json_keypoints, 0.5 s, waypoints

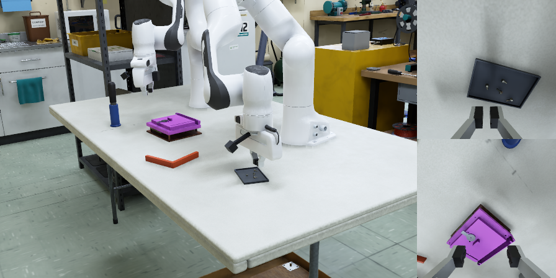R 459 -110 169, 0 1 -100, -68 -73 -1, 56. L 406 576 56, 0 0 -100, -5 -100 0, 9. Camera 1186 1633 555, -48 -82 -31, -86 51 -4
{"right": {"points": [458.8, -111.3, 289.1, 484.7, -82.4, 169.4, 433.5, -138.0, 168.8]}, "left": {"points": [405.9, 576.7, 175.9, 405.1, 562.0, 55.9, 406.6, 591.0, 55.9]}}

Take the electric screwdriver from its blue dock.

{"right": {"points": [506.1, -198.1, 331.1, 544.4, -196.1, 211.3, 469.0, -200.6, 210.9]}, "left": {"points": [406.0, 576.6, 176.0, 405.2, 561.7, 56.0, 406.7, 591.2, 56.0]}}
